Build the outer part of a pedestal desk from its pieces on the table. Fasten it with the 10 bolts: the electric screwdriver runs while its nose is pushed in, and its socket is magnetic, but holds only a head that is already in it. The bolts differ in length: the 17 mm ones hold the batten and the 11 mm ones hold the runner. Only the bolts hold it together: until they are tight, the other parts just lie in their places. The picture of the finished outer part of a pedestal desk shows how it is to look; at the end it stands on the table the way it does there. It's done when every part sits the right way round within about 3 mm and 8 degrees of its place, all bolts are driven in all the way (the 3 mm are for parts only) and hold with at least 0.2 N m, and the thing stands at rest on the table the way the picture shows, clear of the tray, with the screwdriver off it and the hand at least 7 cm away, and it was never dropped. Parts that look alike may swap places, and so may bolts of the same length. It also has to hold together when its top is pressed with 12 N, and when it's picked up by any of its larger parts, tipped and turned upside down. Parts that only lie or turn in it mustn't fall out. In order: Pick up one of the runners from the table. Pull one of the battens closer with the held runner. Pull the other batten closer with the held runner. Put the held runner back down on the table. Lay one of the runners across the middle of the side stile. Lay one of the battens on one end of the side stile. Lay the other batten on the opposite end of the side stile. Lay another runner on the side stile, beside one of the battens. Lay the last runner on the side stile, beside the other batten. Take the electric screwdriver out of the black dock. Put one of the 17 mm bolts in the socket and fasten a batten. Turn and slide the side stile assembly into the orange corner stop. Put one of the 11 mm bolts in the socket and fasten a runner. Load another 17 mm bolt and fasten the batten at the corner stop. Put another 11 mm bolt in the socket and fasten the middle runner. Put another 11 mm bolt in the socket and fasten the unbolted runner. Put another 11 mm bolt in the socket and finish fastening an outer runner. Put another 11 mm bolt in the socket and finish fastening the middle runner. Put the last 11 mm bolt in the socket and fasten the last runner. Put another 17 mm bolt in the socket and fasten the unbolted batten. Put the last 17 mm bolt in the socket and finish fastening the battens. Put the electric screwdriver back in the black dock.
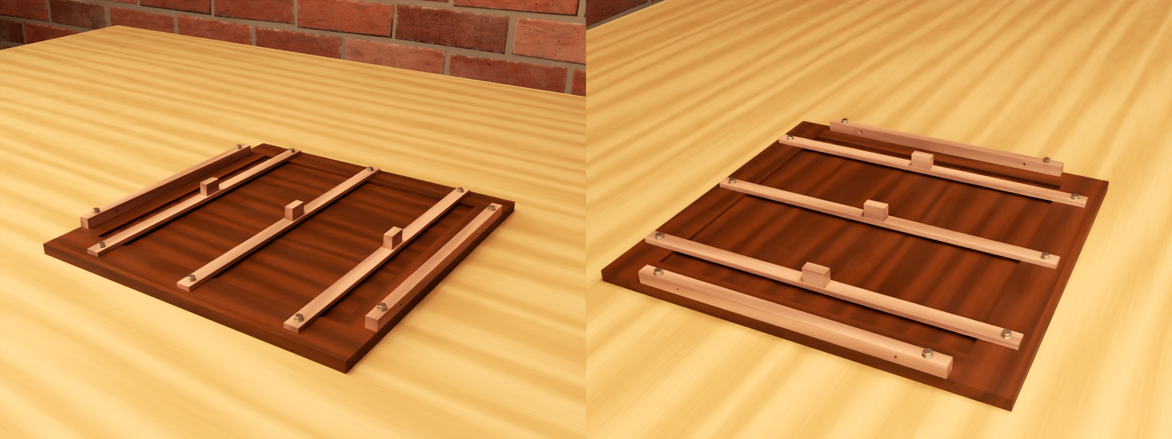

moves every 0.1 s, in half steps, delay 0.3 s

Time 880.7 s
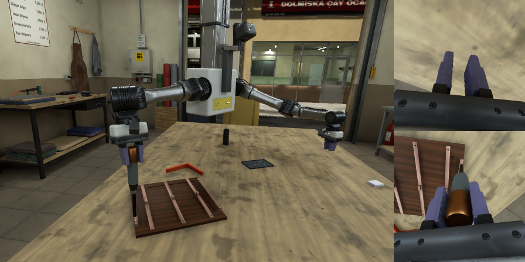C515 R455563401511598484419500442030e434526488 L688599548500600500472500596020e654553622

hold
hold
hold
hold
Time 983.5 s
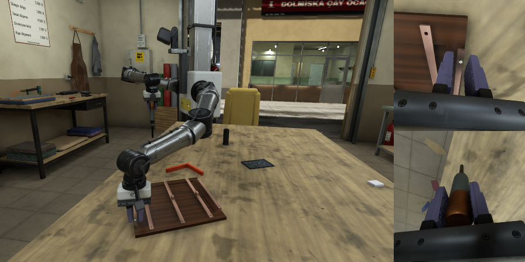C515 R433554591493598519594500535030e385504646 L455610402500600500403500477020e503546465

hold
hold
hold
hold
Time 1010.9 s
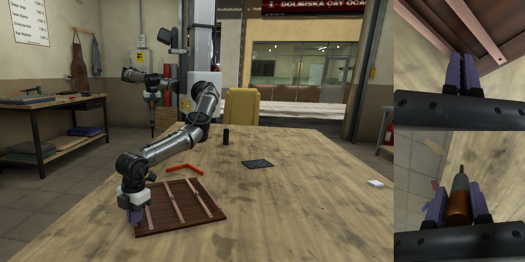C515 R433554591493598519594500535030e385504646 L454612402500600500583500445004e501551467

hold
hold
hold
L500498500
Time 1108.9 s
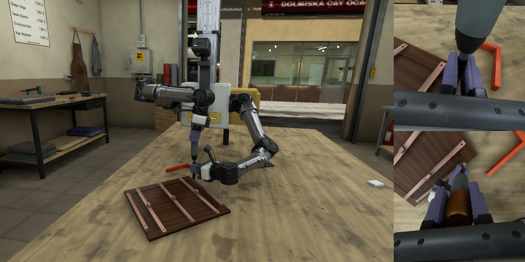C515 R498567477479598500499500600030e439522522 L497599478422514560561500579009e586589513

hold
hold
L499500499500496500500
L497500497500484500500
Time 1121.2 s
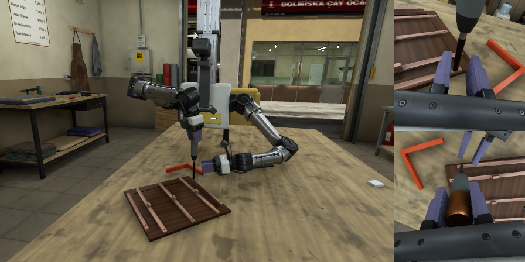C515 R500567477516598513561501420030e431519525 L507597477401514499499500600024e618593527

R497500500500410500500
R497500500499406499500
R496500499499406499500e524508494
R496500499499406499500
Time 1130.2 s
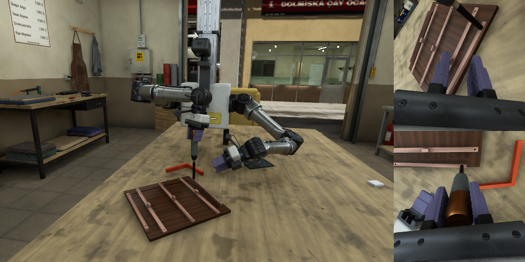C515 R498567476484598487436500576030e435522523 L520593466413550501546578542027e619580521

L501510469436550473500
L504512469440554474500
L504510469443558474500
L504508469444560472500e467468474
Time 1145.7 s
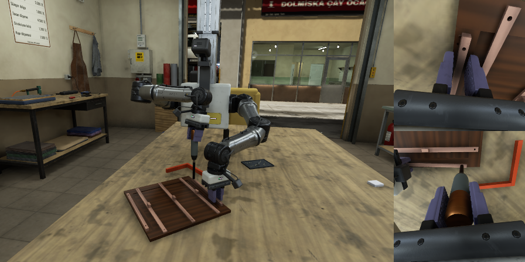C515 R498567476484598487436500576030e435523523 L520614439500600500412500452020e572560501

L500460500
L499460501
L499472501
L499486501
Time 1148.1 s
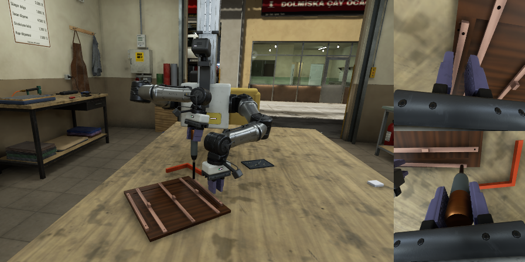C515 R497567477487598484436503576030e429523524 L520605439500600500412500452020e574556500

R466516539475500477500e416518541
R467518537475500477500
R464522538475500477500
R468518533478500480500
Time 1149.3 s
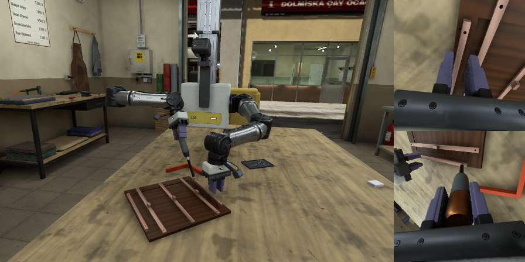C515 R483571494517584449444551566030e397531540 L520604439500600500412500452020e574556500

hold
hold
hold
hold
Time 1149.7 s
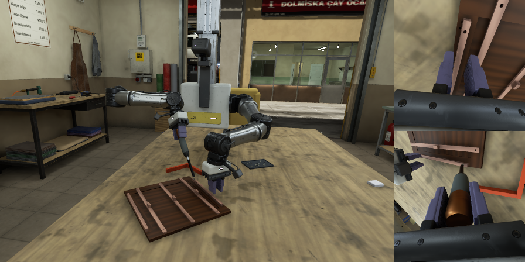C515 R483571493517584448445552565030e397531540 L520605439500600500412500452020e574556500

hold
L500500500500500500504
R499494501 L496500504
R499486501501502501500 L492500512
R490478505506506502500 L485500526
R482472508511510502500 L477502541500500500505
R466468518517516505500 L467502559500500500505
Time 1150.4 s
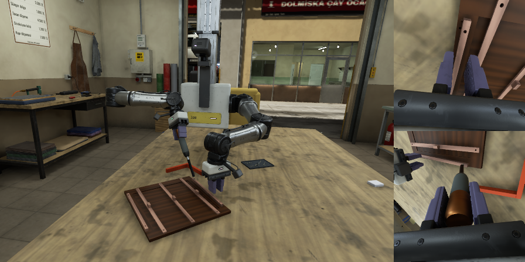C515 R483570494517584449445551565030e397531540 L519605440500600500412500452020e574556500

R452466527523522507500 L458504572500500500505
R436470536529528512500 L451502582501500501497e511506502
R423476544532532515500 L450502587
R418482550534534516500 L454504585
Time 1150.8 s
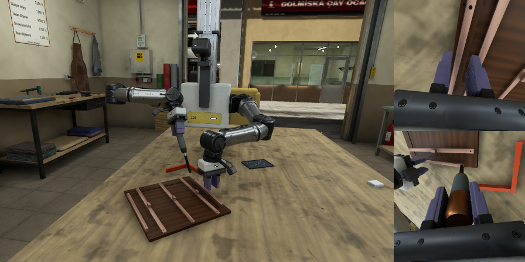C515 R478565496510589456449543575030e395525543 L514605449501600500412500452025e578558501

R417484552534536516500e475476534 L458510580
R428484545531532517500 L467514567
R440484535524526516500 L473514551
R458490524516518512500 L482514532
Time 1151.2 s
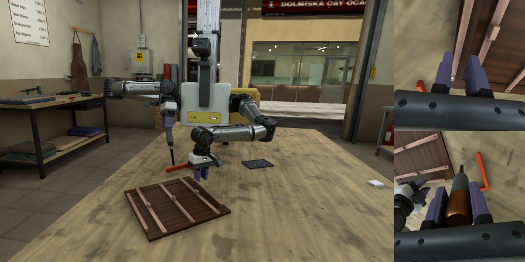C515 R463560506493597477465519592030e390520549 L504606467500600500412500452022e578560501

R473494519512512508500 L491510516500500500500
R485498511 L496508507
R495498503501504501500
hold
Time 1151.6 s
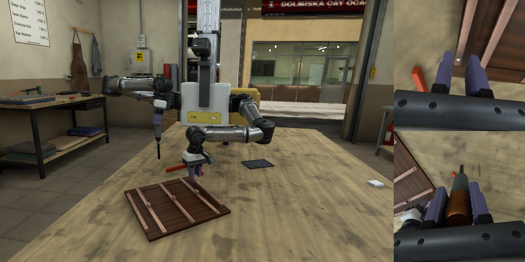C515 R451558513481598494480502598030e388518553 L500608476500600500412500452022e577563502

hold
hold
hold
hold
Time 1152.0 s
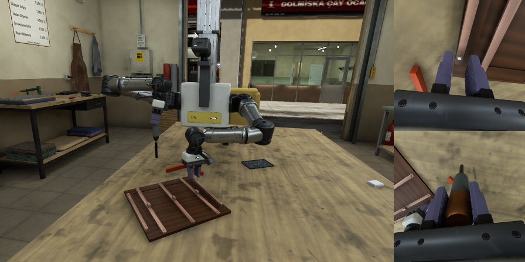C515 R450557514480598496482500598030e387518553 L499609477500600500412500452022e577563502

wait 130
L500500497
L502498491
L509498484
L518498471
L524500457500500500504
L531500444
L534500434
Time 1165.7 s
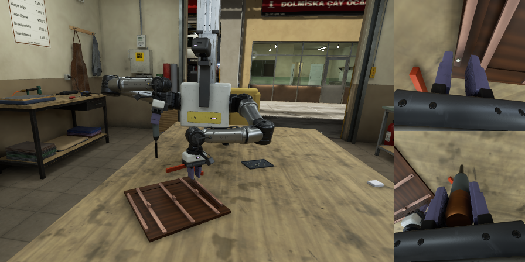C515 R450557514480598496482500598030e387518553 L500609475500600500412500452022e578563502

R500498500 L541500424500500500497
L543498421
L543498421
L541500421499500499508
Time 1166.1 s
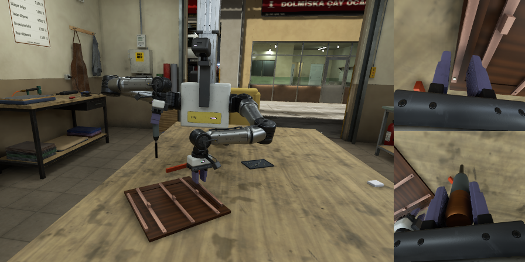C515 R450557514480598496482500598030e388518553 L507609463500600500412500452026e578561501

L539500423
L537498428
L533498438
L525498453
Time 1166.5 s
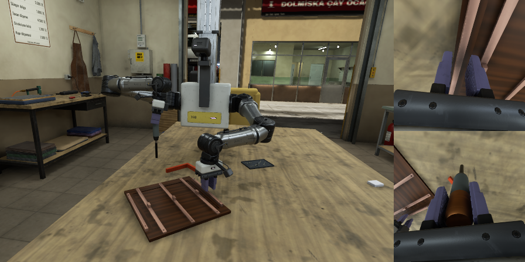C515 R450557514480598496482500598030e388518553 L516609446501600501412501452023e575559501

L518500468
L510500480
hold
hold
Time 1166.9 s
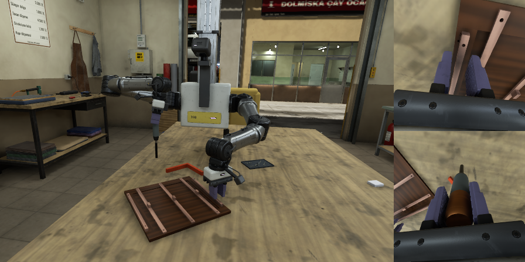C515 R450557514480598496482500598030e388518553 L522608435501600501412501452024e569557501

hold
hold
hold
hold
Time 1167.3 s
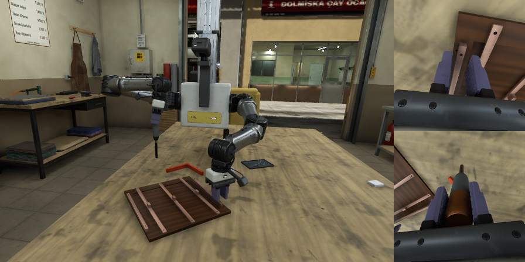C515 R450557514480598496482500598030e388518553 L523609433501600500412501452024e568557501

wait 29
L501502499
L501506499
L499510499
L499510499500500500503
L499510499
L500512497
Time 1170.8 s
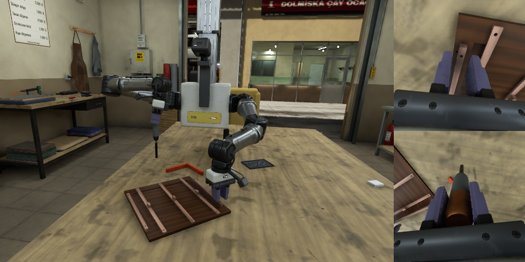C515 R450557514480598496482500598030e388518553 L523610433501600500412501452024e568558501

L500512497499500501497
L500510497
L500508497500500500500
L500506497
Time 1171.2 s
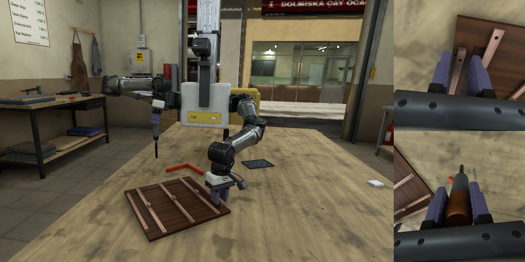C515 R450557514480598496482500598030e388518553 L523612432500600500412500452027e567559501

L500506500
L500506500
L500506500
L499504501
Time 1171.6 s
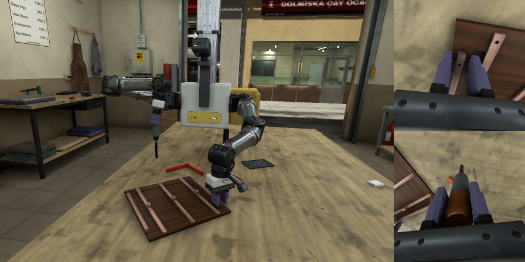C515 R450557514480598496482500598030e388518553 L523614432500600500412500452024e566560501

L499506501500500500503
L500508500
L500500500
hold
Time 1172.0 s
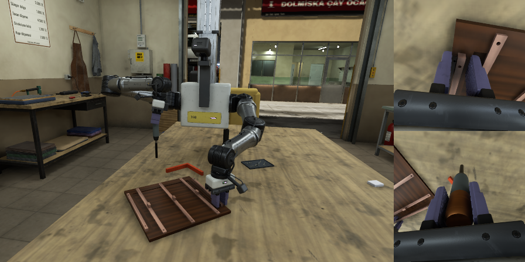C515 R450557513480598496482500598030e388518553 L523614432500600500412500452024e566560501

L500500500500500500497
hold
hold
hold
hold
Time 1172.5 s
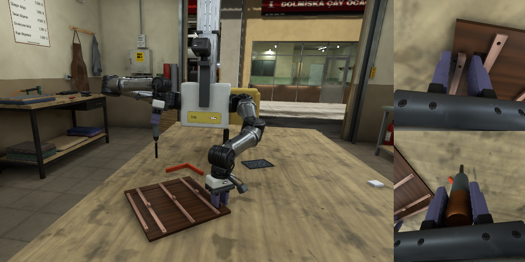C515 R450557514480598496482500598030e387518553 L523614432500600500412500452027e566560501

hold
L500496500
L500494500500500500478
hold
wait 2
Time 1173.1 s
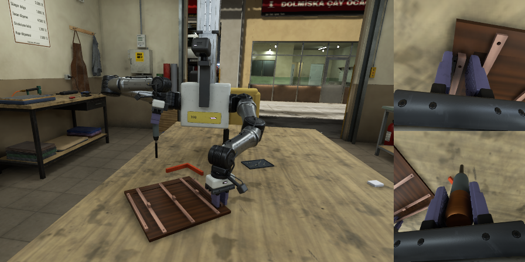C515 R450557514480598496482500598030e387518553 L523614432500600500412500452018e566560501

hold
hold
hold
hold
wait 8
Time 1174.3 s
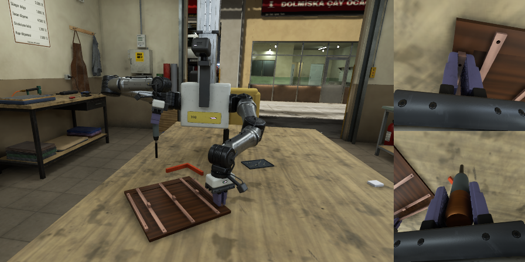C515 R450557514480598496482500598030e388518553 L523614432500600500412500453009e566560501

hold
hold
hold
hold
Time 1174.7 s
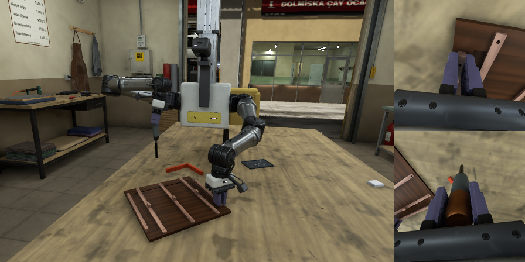C515 R450557514480598496482500598030e388518553 L523614432500600500412500453009e566560501

hold
hold
hold
hold
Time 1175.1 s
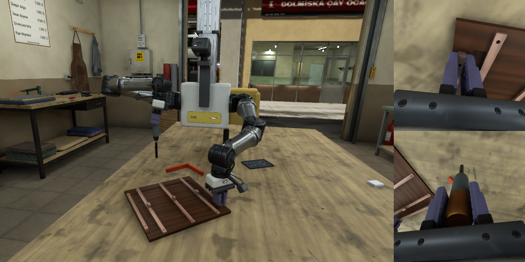C515 R450557514480598496482500598030e388518553 L523614432500600500412500453009e566560501

hold
hold
hold
hold
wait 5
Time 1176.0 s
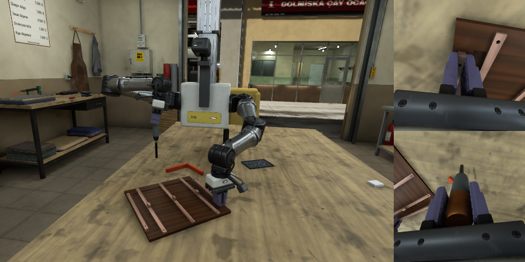C515 R450557514480598496482500598030e388518553 L523614432500600500412500453009e566560501

hold
hold
hold
hold
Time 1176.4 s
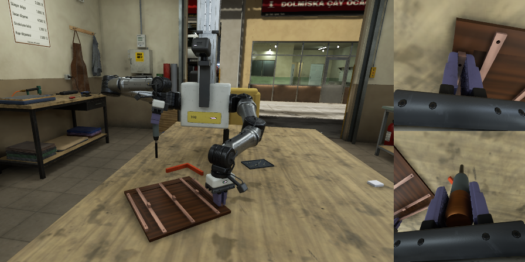C515 R450557514480598496482500598030e388518553 L523614432500600500412500453009e566560501

hold
hold
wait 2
L500500500
L500500503500498500500
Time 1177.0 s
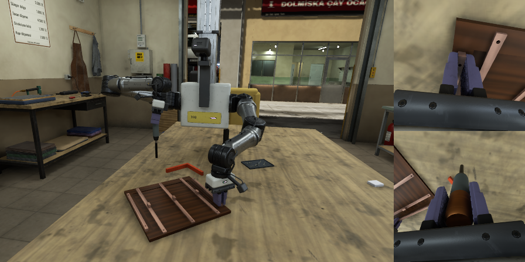C515 R450557514480598496482500598030e388518553 L523614432500600500412500453009e566560501

L500500506500496500500
L501500508500494500500
L501500511500492500500
L499500513500490500500
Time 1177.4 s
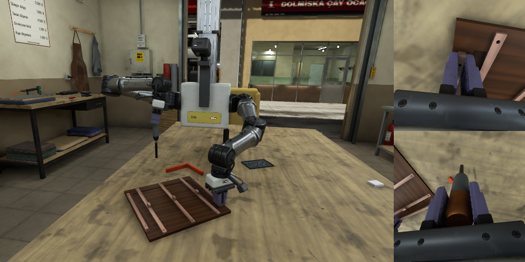C515 R450557514480598496482500598030e388518553 L523614433500600500412500452009e567560501

L498500517500488500500
L499500523500484500500
L497500527500482500500
L496500526500482500500
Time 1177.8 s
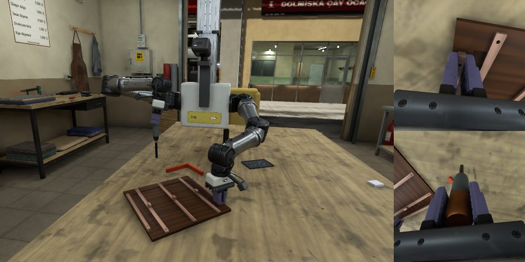C515 R450557514480598496482500598030e387518553 L523614436500600500415500447009e571561501

L495500527503482500500
L493500529501482501500
L493500532501482501500
L493500532501482501500
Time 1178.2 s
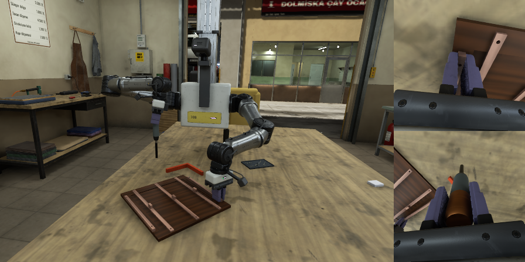C515 R450557514480598496482500598030e387518553 L523614441501600499421500439009e577562501

L492500530501484501500
L488500529500484500500
L486500531501484499500
L486500533503484500500
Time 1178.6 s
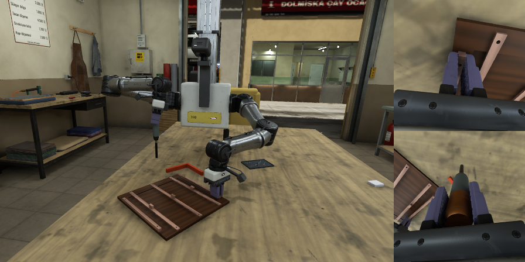C515 R450557514480598496482500598030e387518553 L521614447500600499428500430009e582564502

L488500535501484501500
L488502535501484501500e514502502
L487502536501484501500
L482502538501484501500
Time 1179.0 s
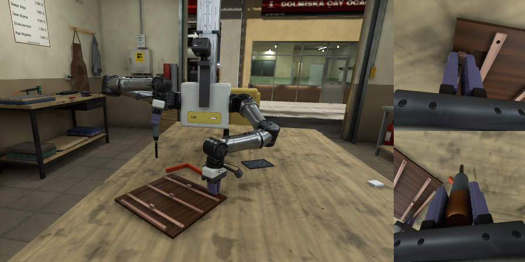C515 R450557514480598496482500598030e387518553 L519614454501600500437500423009e584566503

L481500539501484501500
L478500540501486501500
L480500538501486501500
L478500537501486501500
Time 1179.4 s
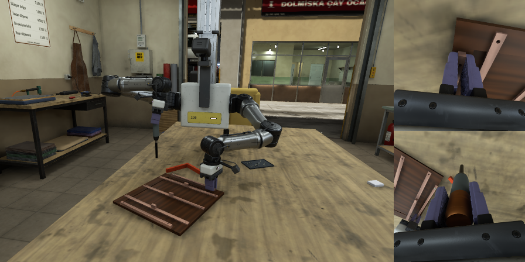C515 R450557513480598496482500598030e388518553 L516614461501600499446500416009e586566503

L477500538501486501500
L475500540501486501500
L477500538501486501500
L478500537501488501500
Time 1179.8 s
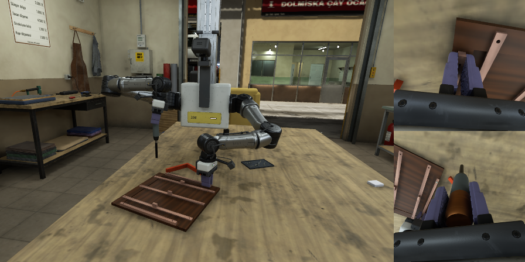C515 R450557513480598496482500598030e388518553 L512614468501600499455500411009e585568504

L477500538501486501500
L475500540500486500500
L474500538501486501500
L472500537501488501500
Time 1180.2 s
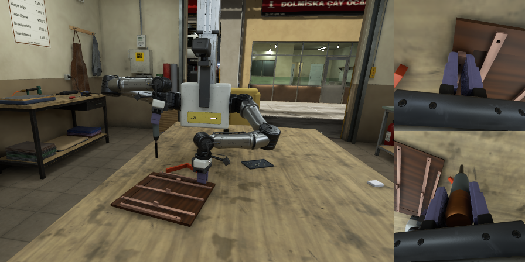C515 R450557513480598496482500598030e388518553 L508614476500600500465500406009e584570504

L471500539501488501500
L475500537501490501500
L478502531500490500500
L482500527500492500500
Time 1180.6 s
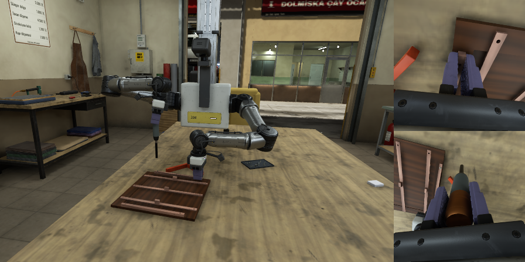C515 R450557513480598496482500598030e388518553 L503614484500600500476500403009e581572504

L484500524501494501500
L486500519501496501500
L489500512
L495500506
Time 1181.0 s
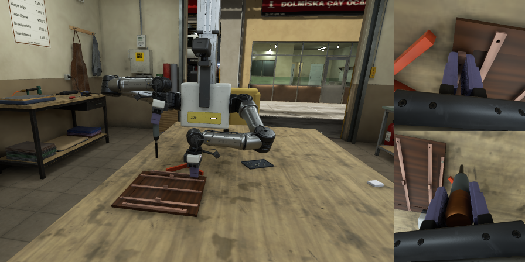C515 R450557513480598496482500598030e388518553 L499614489501600500483500402009e579573505

hold
hold
hold
hold
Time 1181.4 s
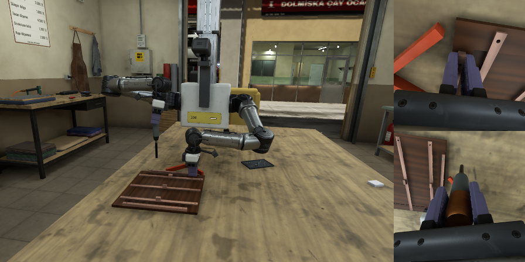C515 R450557513480598496482500598030e388518553 L498614491500600500484500401009e578574505

hold
hold
hold
hold
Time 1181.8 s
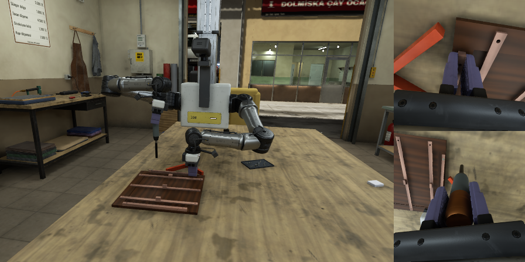C515 R450557514480598496482500598030e388518553 L498614491500600500484500401009e578574505

hold
hold
hold
hold
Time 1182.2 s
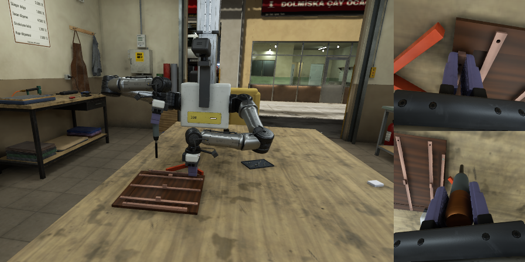C515 R450557514480598496482500598030e388518553 L498614491500600500484500401009e578574505

hold
hold
hold
hold
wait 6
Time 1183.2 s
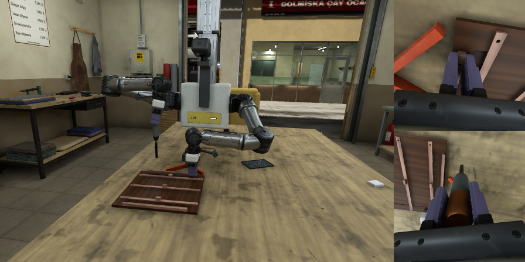C515 R450557514480598496482500598030e388518553 L498614491500600500484500401009e578574505

hold
hold
hold
hold
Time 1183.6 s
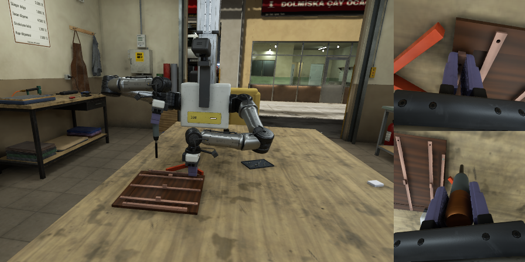C515 R450557514480598496482500598030e388518553 L498614491500600500484500401009e578574505

hold
hold
hold
hold
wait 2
